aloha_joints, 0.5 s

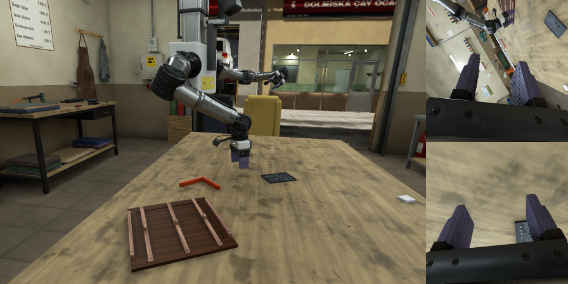R joints 55 72 -90 113 65 -61 8, 386 -388 893, 4 4 -100, -62 79 0, 72. L joints 62 72 -59 105 149 -79 -22, 421 288 1214, -27 -89 -37, 61 14 -78, 44. Torso joints 443. Base. Camera 606 -1360 1235, -32 91 -25, 94 34 2
[1.083, 1.252, -1.033, 1.834, 2.609, -1.387, -0.378, 0.47, 0.961, 1.262, -1.566, 1.967, 1.142, -1.065, 0.139, 0.76, 0.443, 0.000, 0.000, 0.000]

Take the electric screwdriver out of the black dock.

[1.083, 1.252, -1.033, 1.834, 2.609, -1.387, -0.378, 0.47, 1.036, 1.117, -1.616, 2.180, 1.033, -1.203, -0.255, 0.76, 0.443, 0.000, 0.000, 0.000]
